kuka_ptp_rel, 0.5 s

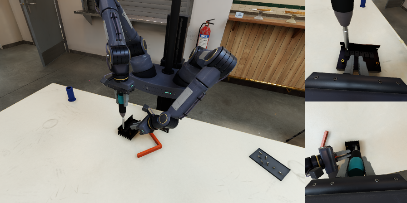R joints -10 38 12 95 -31 58 50, 477 -92 965, 0 0 -100, -18 -98 0, 33. L joints 7 68 12 91 39 38 45, 455 -42 812, -14 -80 -58, -98 18 0, 11. Torso joints 541. Base. Camera 1037 223 1420, -79 -23 -57, -33 94 6

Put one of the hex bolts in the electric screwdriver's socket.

R: PTP_REL {A1 0.09, A2 0.43, A3 -0.16, A4 -0.01, A5 -0.17, A6 -0.45, A7 0.03}
R: GRIP(23.6)
L: PTP_REL {A1 0.53, A2 2.47, A3 0.03, A4 -1.25, A5 0.01, A6 -0.73, A7 -1.27}
